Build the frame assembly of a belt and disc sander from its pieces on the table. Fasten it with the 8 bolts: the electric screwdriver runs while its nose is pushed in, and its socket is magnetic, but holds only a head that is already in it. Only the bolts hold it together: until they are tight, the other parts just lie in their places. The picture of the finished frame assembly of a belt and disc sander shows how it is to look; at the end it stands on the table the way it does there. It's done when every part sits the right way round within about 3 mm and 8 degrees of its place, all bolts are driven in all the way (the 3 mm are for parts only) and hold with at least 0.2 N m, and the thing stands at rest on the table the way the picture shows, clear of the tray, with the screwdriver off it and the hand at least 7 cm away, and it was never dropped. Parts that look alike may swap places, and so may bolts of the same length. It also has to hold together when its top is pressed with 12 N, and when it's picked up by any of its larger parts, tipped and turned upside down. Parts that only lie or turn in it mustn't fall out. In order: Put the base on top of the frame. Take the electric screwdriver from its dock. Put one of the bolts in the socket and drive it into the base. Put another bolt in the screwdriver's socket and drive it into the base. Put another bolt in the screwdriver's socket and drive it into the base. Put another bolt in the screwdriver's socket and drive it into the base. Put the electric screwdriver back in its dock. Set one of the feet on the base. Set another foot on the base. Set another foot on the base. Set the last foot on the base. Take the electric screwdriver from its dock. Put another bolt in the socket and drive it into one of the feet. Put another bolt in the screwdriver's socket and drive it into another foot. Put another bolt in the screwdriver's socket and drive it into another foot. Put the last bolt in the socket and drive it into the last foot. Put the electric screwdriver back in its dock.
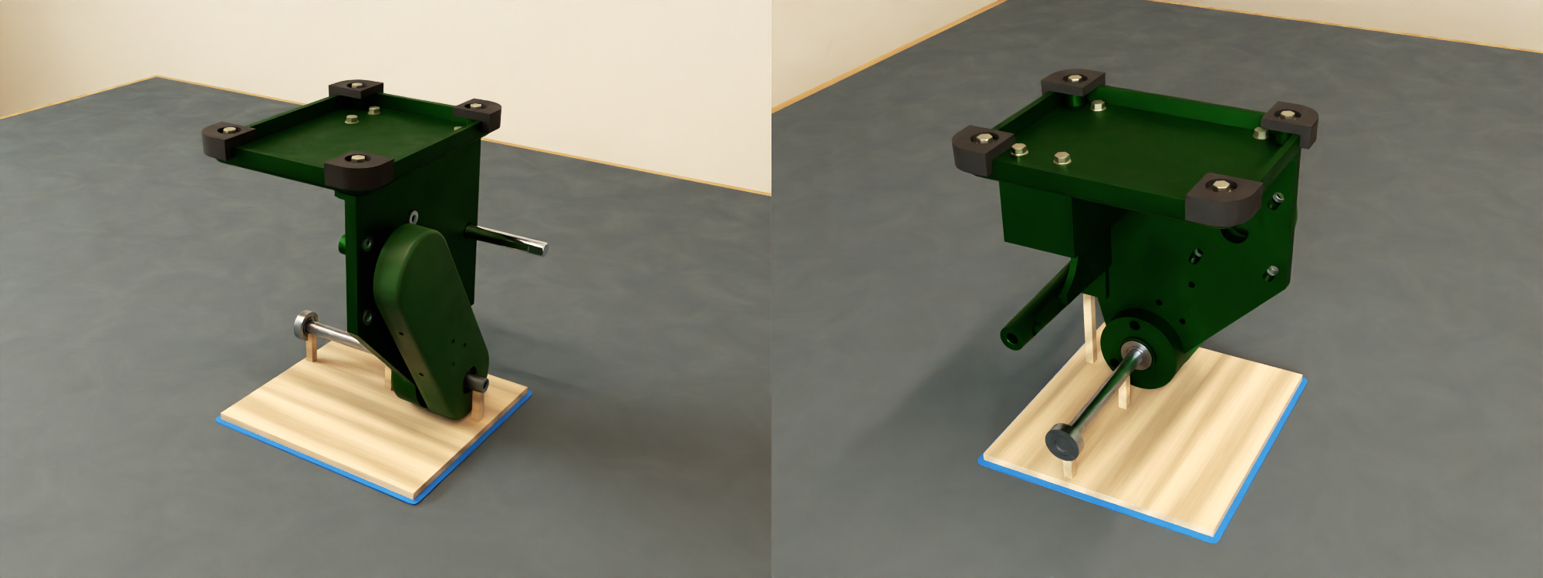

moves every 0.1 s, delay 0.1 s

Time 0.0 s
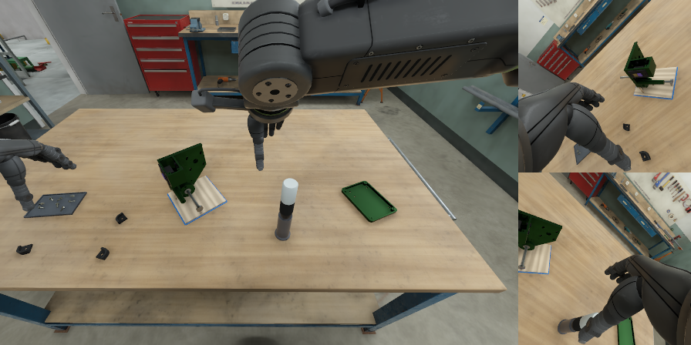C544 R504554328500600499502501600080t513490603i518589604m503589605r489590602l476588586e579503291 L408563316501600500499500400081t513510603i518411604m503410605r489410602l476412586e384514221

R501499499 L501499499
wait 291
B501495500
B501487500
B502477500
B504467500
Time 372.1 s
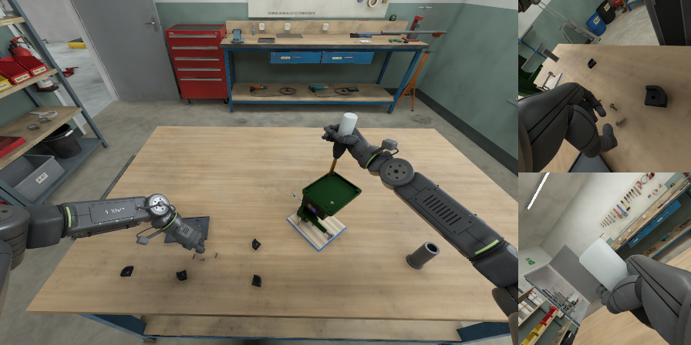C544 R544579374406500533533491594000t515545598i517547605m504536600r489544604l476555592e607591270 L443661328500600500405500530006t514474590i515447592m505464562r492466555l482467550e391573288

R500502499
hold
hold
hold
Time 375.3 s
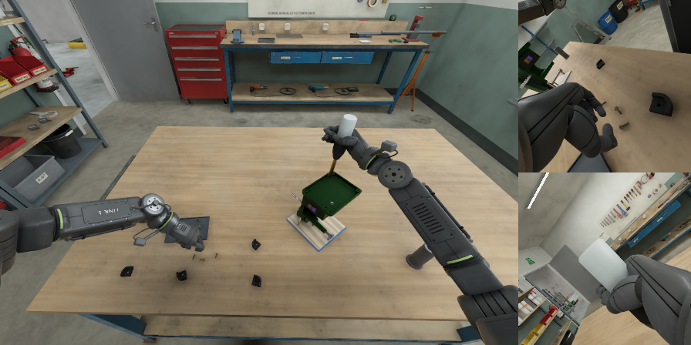C544 R544580374406500533533491594000t515545598i517547605m504536600r489544604l476555592e599603269 L443659327508600497402508517006t514474590i515447592m505464562r492466555l482467550e387573284

L499495497495479489500i500501500
L499495497495479488500t500499500i500503499
L499496497495479488500t501496498i501505497m500500498r500500498l500500498
L499496497494479488500t501500500i500500499m500500501r500500501l501500500
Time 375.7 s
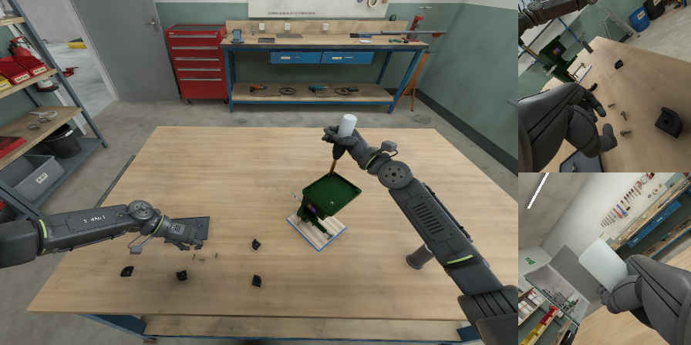C544 R544580374406500533533491594000t515545598i517547605m504536600r489544604l476555592e599603269 L443657327522597494403521492005t514473590i515448592m505464562r492466555l482467550e383575277

L499496497494479488500i500499501m500500501r500500501
L499496497494479488500t500502501m500500501l500500501
L500496496495479489500
L499496496495479490500
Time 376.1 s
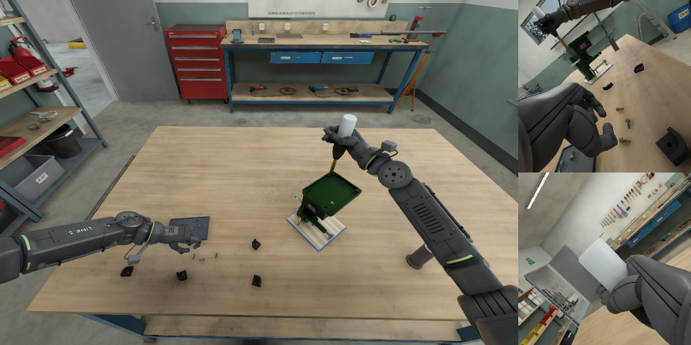C544 R544580374406500533533491594000t515545598i517547605m504536600r489544604l476555592e599603269 L443656326536593494411533467005t515473590i515448592m505464562r492466556l482467550e380577271

L500496496495479491500
L500498497495479494500
L501500497495479498500
L502502497495479503500
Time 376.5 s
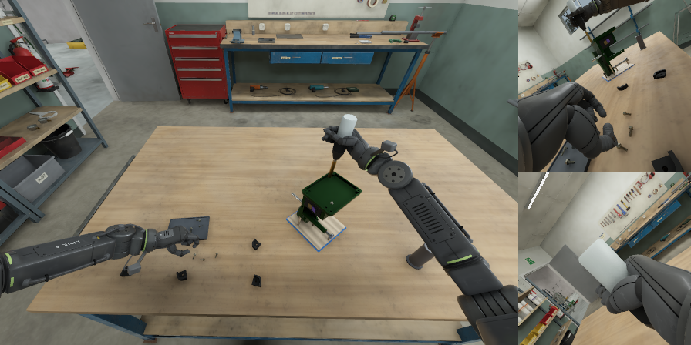C544 R544580374406500533533491594000t515545598i517547605m504536600r489544604l476555592e599603269 L443655325546589499426538445005t515473590i515448592m505464562r492466556l482467550e377578265

L502503497495479507500
L502504496495480509500
L502504497495479511500
L503504497495479511500
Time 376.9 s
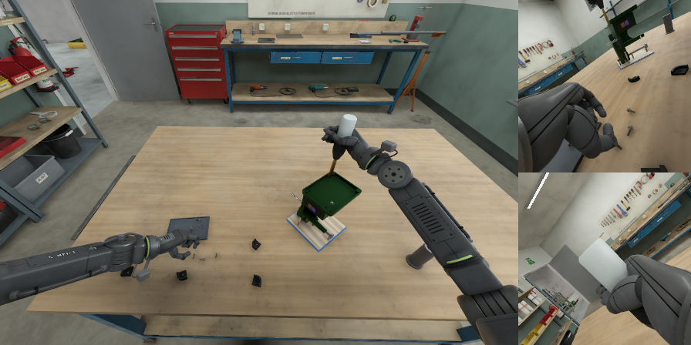C544 R544580374406500533533491594000t515545598i517547605m504536600r489544604l476555592e599603269 L444656324538592504439528426005t515473590i515448592m505464562r492466556l482467550e375576263

L503504497495479512500
L503504496495479512500
L502504496495479512500
L502504496494479512500
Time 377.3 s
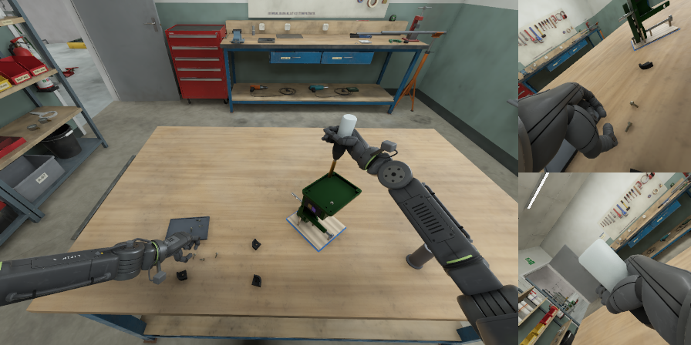C544 R544580374406500533533491594000t515545598i517547605m504536600r489544604l476555592e599603269 L444658324524597506457516411005t515473590i515448592m505464562r492466556l482467550e376574266

L502505497494479512500
L503505498494480512500
L503505498495481511500
L502504498496484510500
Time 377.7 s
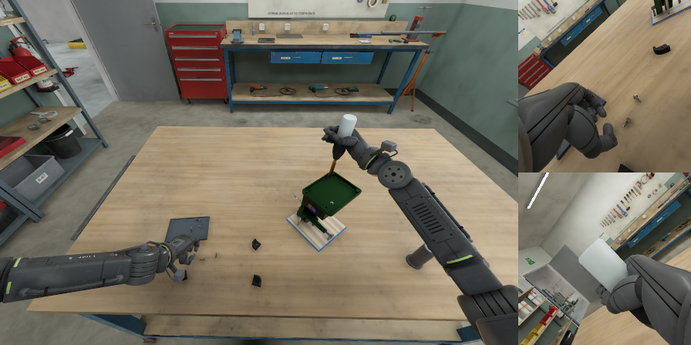C544 R544580374406500533533491594000t515545598i517547605m504536600r489544604l476555592e599603269 L444660323510599503478506403005t515473590i515448592m505464562r492466556l482467550e379577271

L502503498496486508500
R500501499 L501502499497491506500
hold
hold
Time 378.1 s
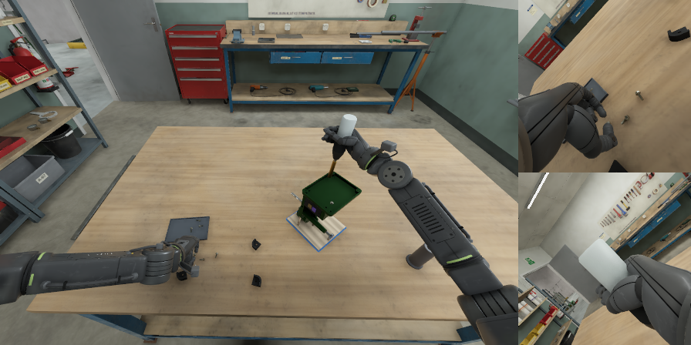C544 R544580374406500533533491594000t515545598i517547605m504536600r489544604l476555592e599603269 L444661322502600500492500400005t515473590i515448592m505464562r492466556l482467550e382579273

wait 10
Rt507527479
hold
L502501499
L506505498501499500500
L510510498
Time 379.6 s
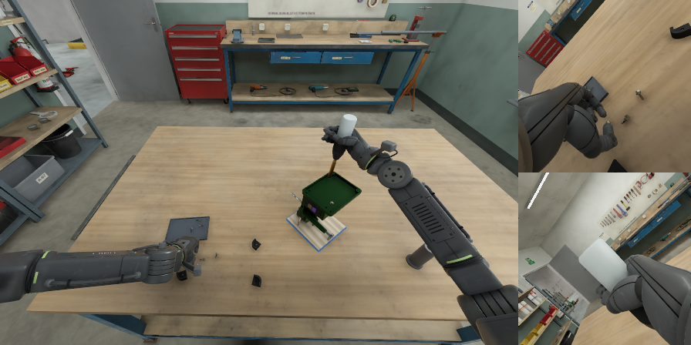C544 R544580374406500533533491594000t515545598i517547605m504536600r489544604l476555592e599603269 L444661323500600500493500400005t515473590i515448592m505464562r492466556l482467550e382579274

L512515498
L511516498500499500500
L507515498
L504511498
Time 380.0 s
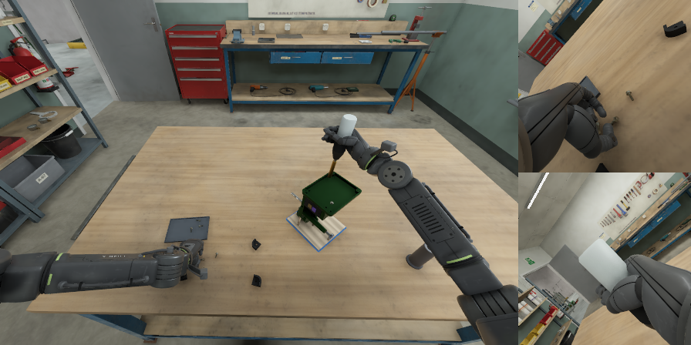C544 R544580374406500533533491594000t515545598i517547605m504536600r489544604l476555592e599603269 L448666322500600500494500400005t515473590i515448592m505464562r492466556l482467550e386584276

hold
hold
hold
hold
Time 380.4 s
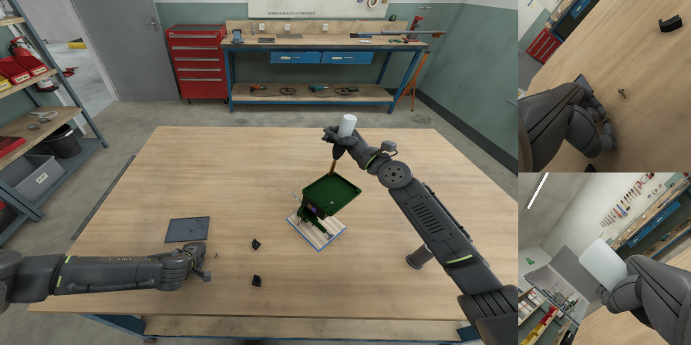C544 R544580374406500533533491594000t515545598i517547605m504536600r489544604l476555592e599603269 L449668322500600500495500400005t515473590i515448592m505464562r492466556l482467550e387585276

hold
hold
hold
L500501500
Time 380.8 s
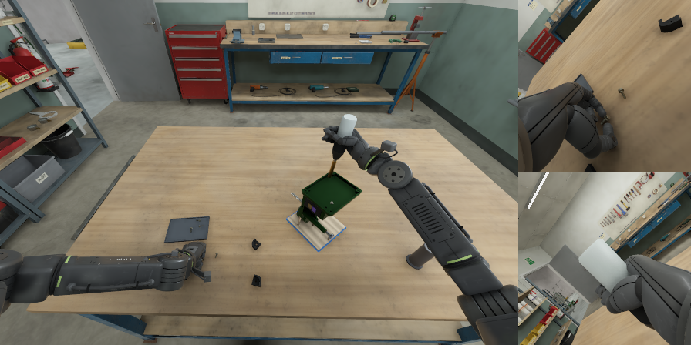C544 R544580374406500533533491594000t515545598i517547605m504536600r489544604l476555592e599603269 L449668322500600500495500400005t515473590i515448592m505464562r492466556l482467550e387585276

hold
L500502500
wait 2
Lt500498500i500501500
Lt500495499i500503499m500500499r500500499l500500499
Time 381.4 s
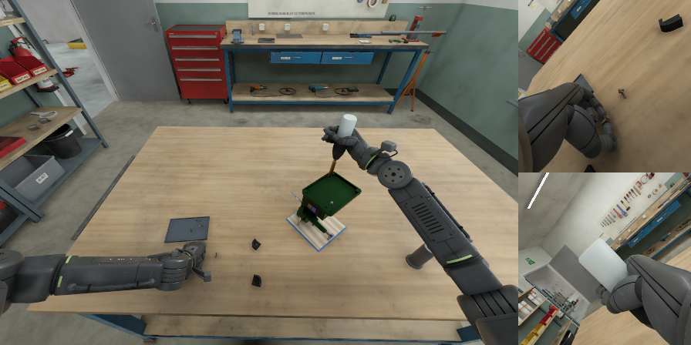C544 R544580374406500533533491594000t515545598i517547605m504536600r489544604l476555592e598603269 L449668322500600500495500400005t515473590i515449591m505464562r492466556l482467550e387586277

Lt501493498i501506498m500500497r500500497l501500498
L500502499t501493497
Lt500497499m500500497l501500498
Lt499504502i499496502m500500502r500500502l500500501
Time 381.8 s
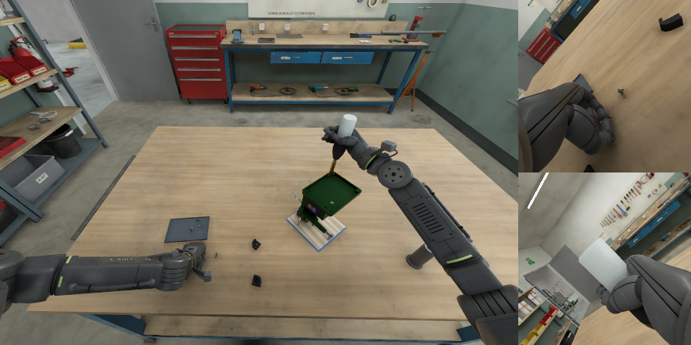C544 R544580374406500533533491594000t515545598i517547605m504536600r489544604l476555592e599603269 L449669322500600500495500400000t515467588i516453590m505464559r492466553l483467548e387586276

Lt499503501i499499501
Lt500499499i500502500m500500501r500500501l500500501
Lt501495498i501505499m500500498r500500497l500500498
Lr500500497
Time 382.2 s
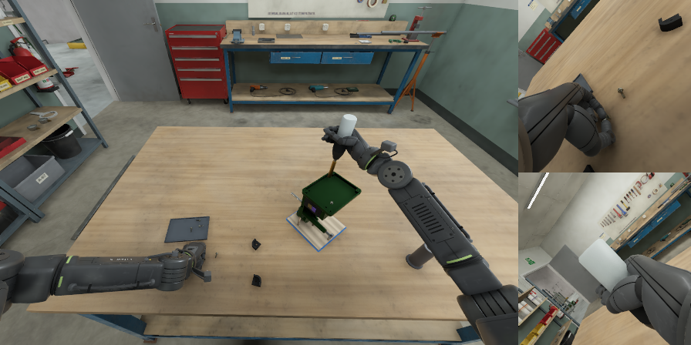C544 R544580374406500533533491594000t515545598i517547605m504536600r489544604l476555592e598603269 L449669322500600500495500400000t515468589i516453590m505464560r492466554l482467549e387586277

L500502498m500500497
L500502498t500497499i500504499m500500497r500500498l501500498
Lr500500498
L500501498t500497499i501505498m500500497r500500498l500500498
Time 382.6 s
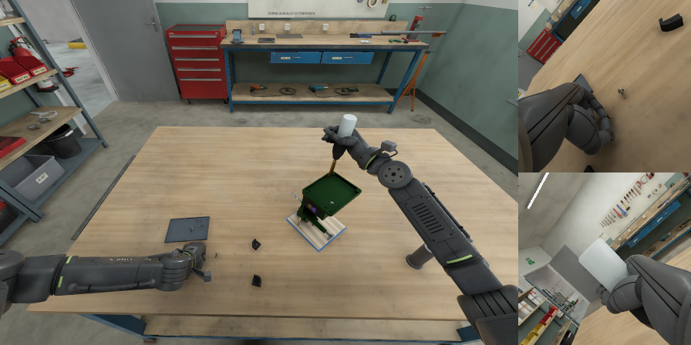C544 R544580374406500533533491594000t515545598i517547605m504536600r489544604l476555592e599603269 L449669322501600500495501400000t515466588i516454590m505464557r492466551l483467546e387586276

Lr500500498l500500498
Lm500500498r500500498
Lt500496499m500499498r500499498l500499499
Lt500497499i500504499l500499499
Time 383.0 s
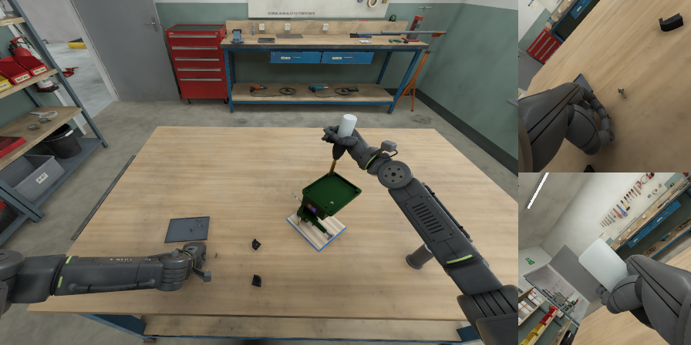C544 R544580374406500533533491594000t515545598i517547605m504536600r489544604l476555592e599603269 L449669322501600500495500400000t515466589i517454590m505464554r492466549l482467544e387586276

Lt500499500i499502500m500499500
Li500502500m500500501r500499500l500499500
Lm500500502r500499501l500500501e498545450
Li501503499m500500502
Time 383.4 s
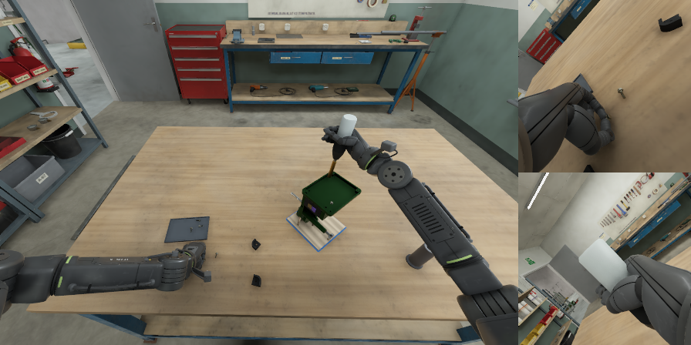C544 R544580374406500533533491594000t515545598i517547605m504536600r489544604l476555592e598603269 L450669322501600500494500400000t515467589i516455590m505463554r492465548l482466544e387588275

Lt501498499i500503499l500500501
Lm500500501
Lt501497499i500503499
Lt501496499i501504499m500500499
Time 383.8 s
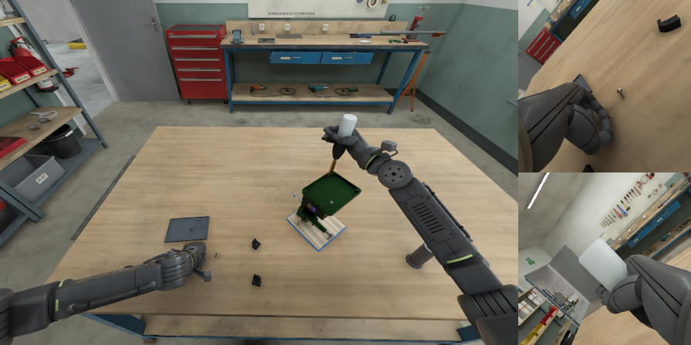C544 R544580374406499533533491594000t515545598i517547605m504536600r489544604l476555592e598603269 L449668322500600500494500400000t515467589i516455590m505463556r492465549l482466545e386597264

Lr499500499l500500499
Lt500496499i500503499m500499498r499499498l500499498
Lt500497499
Li500502499
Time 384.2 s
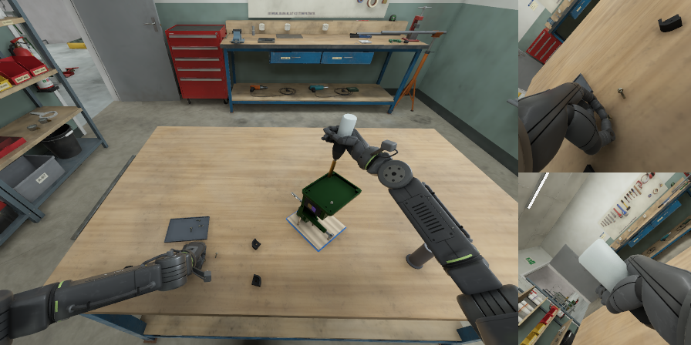C544 R544580374406500533533491594000t515545598i517547605m504536600r489544604l476555592e598603269 L449668322500600500495500400000t515467589i516455591m505462554r491464548l482465543e386597264

hold
hold
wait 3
Ll501500501
R499498500
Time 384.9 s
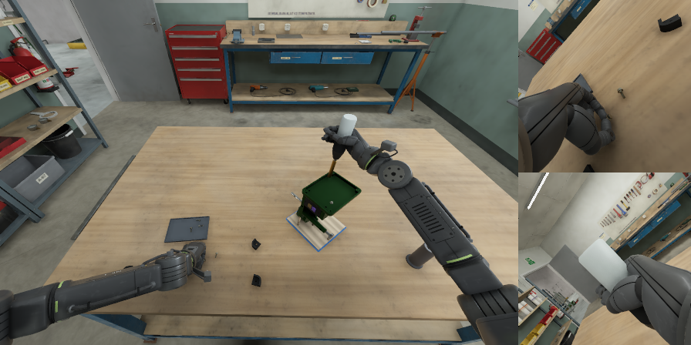C544 R544580374406500533533491594000t515545598i517547605m504536600r489544604l476555592e598603269 L449668322500600500495500400000t515467589i516455590m505462554r491464547l482465543e386597264

R499494500 L499501500
R498487499499500501500 L499500500
R497480497498500502500 L499499500
R491475492496500504500t508527478 L499496499
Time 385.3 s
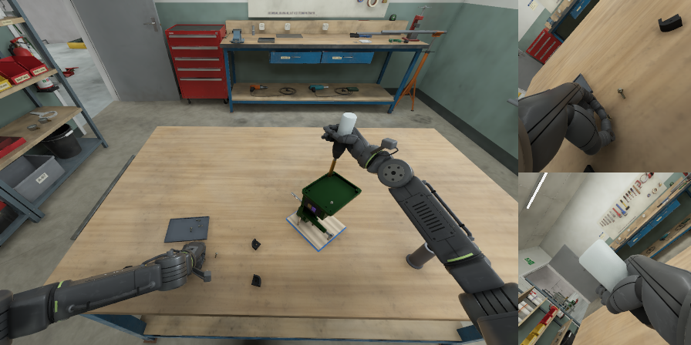C544 R543577374406499533533492594000t514545598i517547605m504536600r489544604l476555592e599601270 L449668322500600500495500400000t515467589i516455591m505462554r491464548l482465544e386596264

R485477487493500506500 L499493499r500501500
R478484482489500508500 L499489498500500499500
R473492477485499510500 L500486498500500498500
R469499475483499512500m500499500 L499486498499500495500i500503499
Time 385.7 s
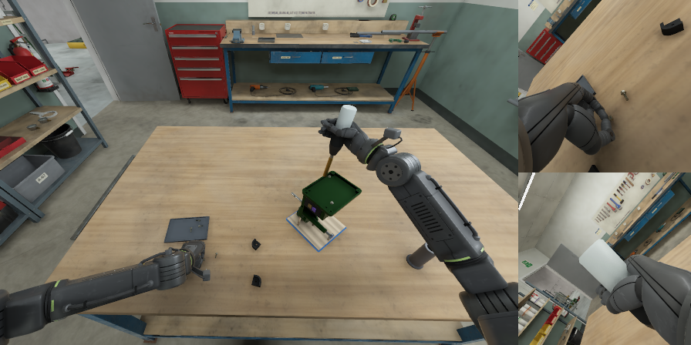C544 R537571369406495533533506594000t515545598i517547605m504536600r489544604l476555592e597603269 L449665321501600500495500400000t515467590i516455591m505462554r491465548l482465544e385595263

R468503473481500513500 L499487499499500491500
R466506473481500514500 L499491499498501487500
R465506472480500514500 L499493499498501484500t501496498i501503498
R464508472483499514500 L499494499497501482500
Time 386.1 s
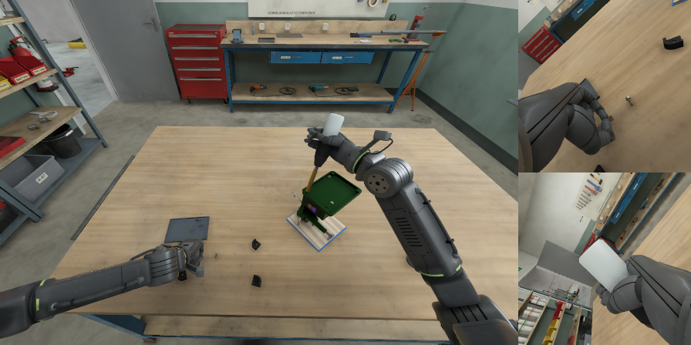C544 R526573360407487535530532590000t514545598i517547605m504535600r489544604l476555592e587613267 L449662321514599498494499400000t515467590i516455591m505462554r491465548l482465544e381591261

R464509471486498514500e471521489 L499495499497501481500
R464512471492498514500 L499495499497501481500t500496498
R463515471499498514500 L499495499498501481500
R463519471506498514500 L498494499498501480500
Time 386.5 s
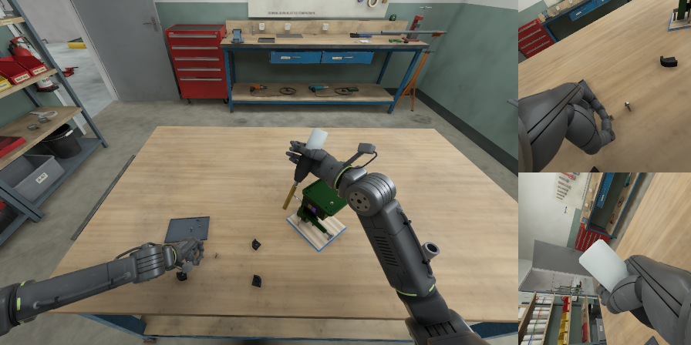C544 R514577351410476536522546586000t514545598i517547605m504535600r489544604l476555592e577621261 L449661321535593494492497400000t515467590i516455591m505462554r491465548l482465544e379588258

R463521471512498514500 L498495498497501480500
R463524471516498515500 L499495498497501480500
R463525471518499515500 L500496499497501481500
R463526471518499515500 L500496499497501481500
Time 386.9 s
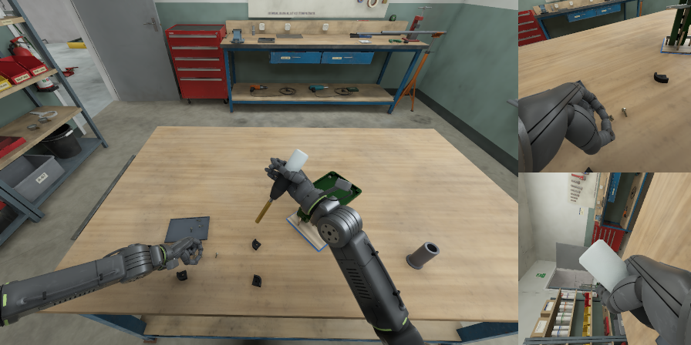C544 R503583343414458529513537592000t514545598i517547605m504535600r489544604l476555592e569627251 L449659321553584491490496401000t515467590i516455591m505462554r491465548l482465544e377585257

R464525471518499514500 L500496499498501481500
R469522474516499513500 L500496499498501481500
R474518479513500511500 L499496500498501481500
R483512486509500507500 L499496500497500482500
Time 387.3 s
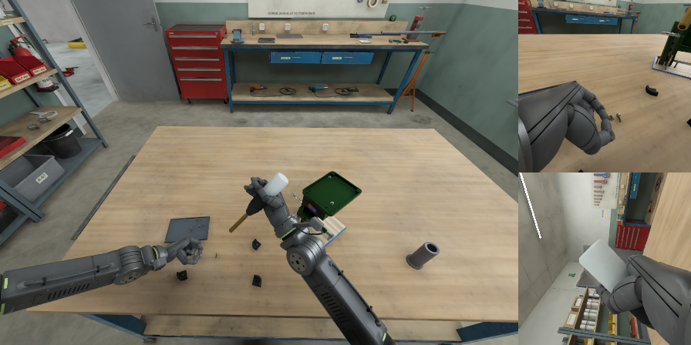C544 R491592333424438518508518598000t514545598i517547605m504535600r489544604l476555592e565629245 L450658321572568488487495401000t515466590i516455591m505462554r491465548l482465544e377578264

R491506492 L500495499496500483500
R497501496502499501500 L501493497493500485500
L503489497491499488500
L504486497489497493500
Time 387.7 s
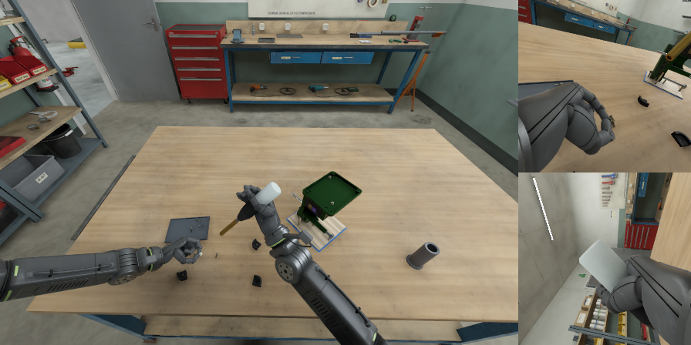C544 R488593331426435515507514599000t514545598i517547605m504535600r489544604l476555592e565629245 L450655321584552484487491401000t515466590i516455591m505462554r491465548l482465544e379575269

L505485496487495497500
L505485496487495499500
L504486497488496500500
L503489498491497500500
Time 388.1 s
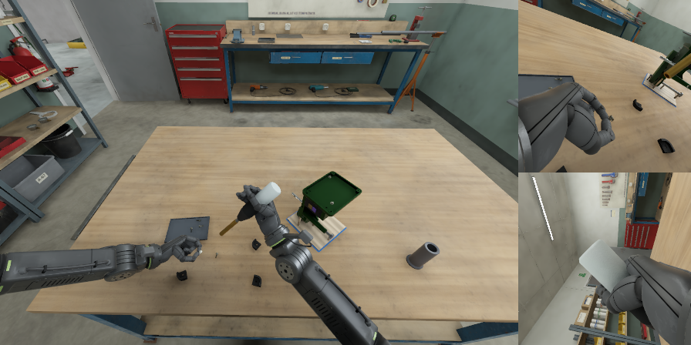C544 R488593331426435515507514599000t514545598i517547605m504535600r489544604l476555592e565629246 L451650320586547482492477403000t515466590i516455591m505462554r491465548l482465544e377571270

hold
hold
hold
hold
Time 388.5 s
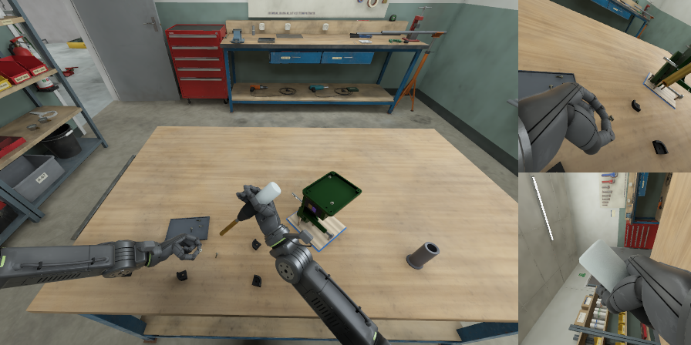C544 R488593331426435515507514599000t514545598i517547605m504535600r489544604l476555592e565629246 L452649320586547481493473404000t515466590i516455591m505462554r491465548l482465544e377569270

hold
hold
Rl501499500
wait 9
Rl500499500
hold
hold
Lt501496498
Rl501499500
hold
hold
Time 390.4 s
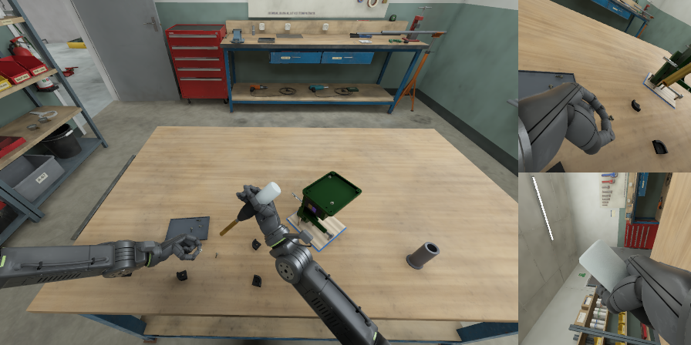C544 R488593331426435515507514599000t514545598i517547605m504535600r489544604l476555592e565629246 L452649320586547481493473404000t515466590i516455591m505462554r491465548l482465544e377569270

R500499498
R493505496 L502499499
R485512494500501499500
R477519491499501498500 L502498499
R473522489499501498500
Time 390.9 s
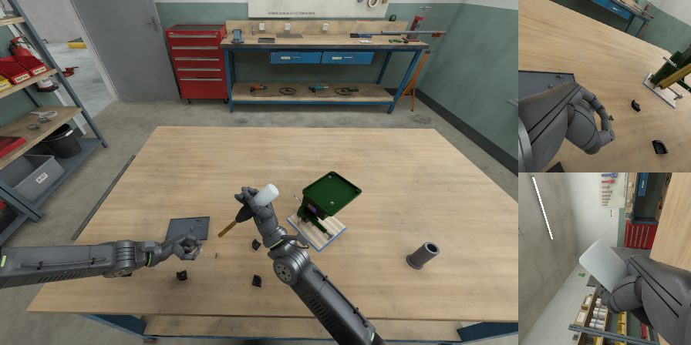C544 R485596330426435515508514599000t514545598i517547605m504535600r489544604l476555593e562630245 L452649320586547481493473404000t515466590i516455591m505462554r491465548l482465544e377569270

R473522490499501498500 L502498499
R475521491
R481517494500501499500 L503498499
R487512495
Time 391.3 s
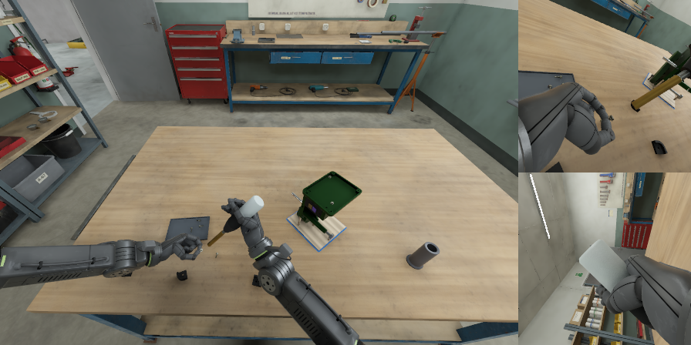C544 R476604327425436517509515598000t514545598i517547605m504535600r489544604l476555593e556631243 L452649320586547481493473404000t515466590i516455591m505462554r491465548l482465544e377569270

R493506497
hold
L500498499
hold
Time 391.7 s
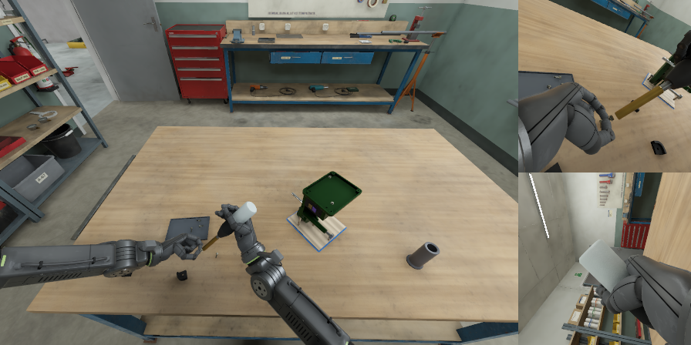C544 R474607327425437517510515598000t514545598i517547605m504535600r489544604l476555592e554631243 L453649320586547481493473404000t515466590i516455591m505462554r491465548l482465544e377569270

hold
hold
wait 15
L502499498
L504499498
